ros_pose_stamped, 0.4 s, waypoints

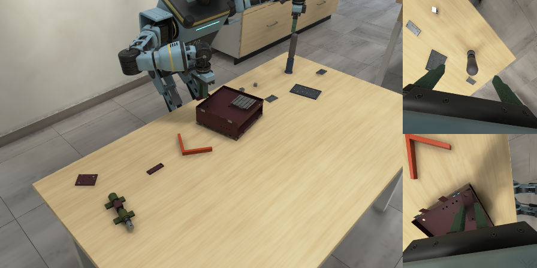R 456 -313 916, 0 0 -100, -99 12 0, 21. L 450 388 1046, 0 0 -100, -50 87 0, 110. Base. Camera 1436 -1267 1768, -56 54 -62, 70 72 0
right_pose: {position: {x: 0.4556, y: -0.3125, z: 0.9157}, orientation: {x: 0.663, y: -0.749, z: 0.002, w: 0.001}}
right_gripper: {position: 0.0207}
left_pose: {position: {x: 0.4498, y: 0.3882, z: 1.0459}, orientation: {x: 0.259, y: -0.966, z: 0.000, w: 0.002}}
left_gripper: {position: 0.1100}
base: {forward: 0.0000, left: 0.0000, turn_left: 0.000}

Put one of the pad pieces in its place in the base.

right_pose: {position: {x: 0.4619, y: -0.2591, z: 0.9014}, orientation: {x: 0.766, y: -0.643, z: 0.000, w: -0.001}}
right_gripper: {position: 0.0000}
left_pose: {position: {x: 0.4499, y: 0.3882, z: 1.0456}, orientation: {x: 0.259, y: -0.966, z: 0.000, w: 0.001}}
